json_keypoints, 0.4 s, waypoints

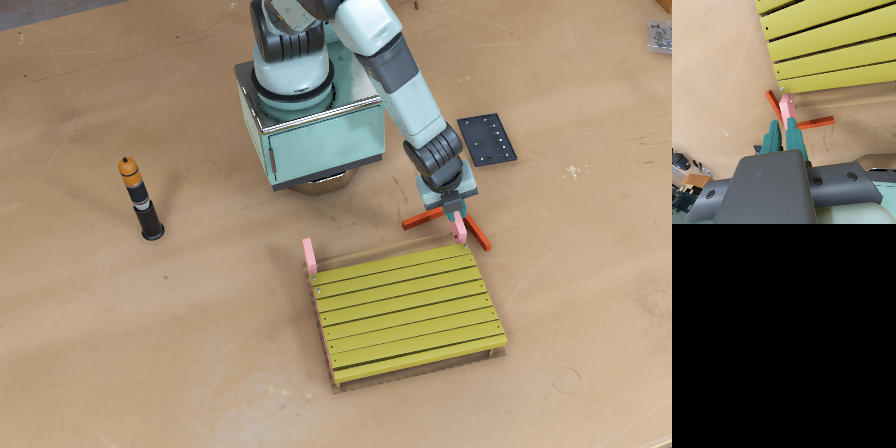R 343 167 148, -8 30 -95, -18 -94 -28, 11. Camera 1105 -281 1219, -60 17 -78, 33 94 -5
{"arm": {"points": [353.1, 131.3, 262.1, 346.3, 182.0, 152.4, 340.6, 152.5, 143.6]}}

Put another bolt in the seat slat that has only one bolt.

{"arm": {"points": [300.3, 215.5, 259.4, 289.6, 260.7, 147.7, 298.0, 231.7, 139.5]}}
